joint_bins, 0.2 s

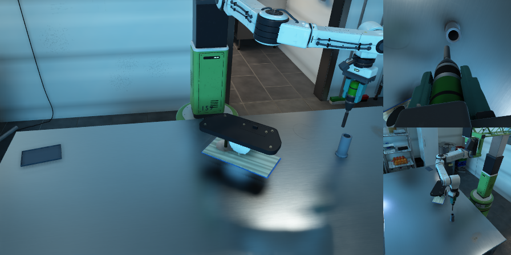R joints -1 88 -94 79 -91 86 141, 731 368 259, -1 -1 -100, 87 49 -1, 36. Torso joints 488. Base. Camera 1739 -353 844, -83 12 -55, 14 99 0

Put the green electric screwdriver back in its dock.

118 125 127 114 127 126 125 0 128 128 128 128
